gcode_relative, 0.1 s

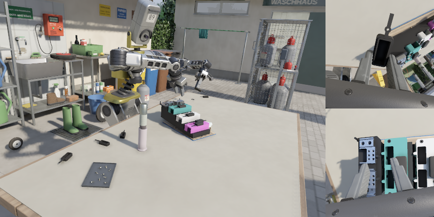R 426 -92 199, 0 54 -84, 96 -23 -15, 37. L 412 231 172, -1 -68 -73, 59 -59 55, 25. Base. Camera 960 -1260 526, -45 83 -32, 86 50 7

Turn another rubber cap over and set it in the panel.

T1 G91 G1 X-4.3 Y3.1 Z6.7 A6.5 B-1.2 C1.0 S39.9
T2 G91 G1 X-2.6 Y-21.1 Z10.4 A-4.0 B3.7 C3.0 S0.2
